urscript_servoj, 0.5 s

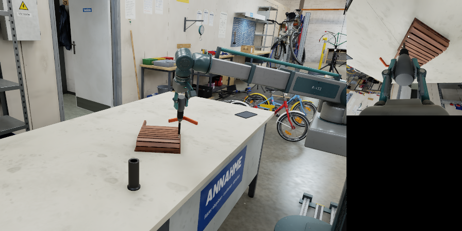R joints -42 100 154 154 -23 -103 66, 657 433 232, 21 -33 -92, 49 85 -19, 36. Torso joints 580. Base. Camera 84 1383 540, 51 -80 -31, -83 -55 4
servoj([-0.7394, 1.7433, 0.154, 0.154, -0.4087, -1.7934, 1.1520])
rq_move(158)
set_torso([0.580])
set_base([0.000, 0.000, 0.0000])

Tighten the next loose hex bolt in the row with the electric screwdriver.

servoj([-0.7566, 1.7428, 0.154, 0.154, -0.4415, -1.8019, 1.1630])
rq_move(184)
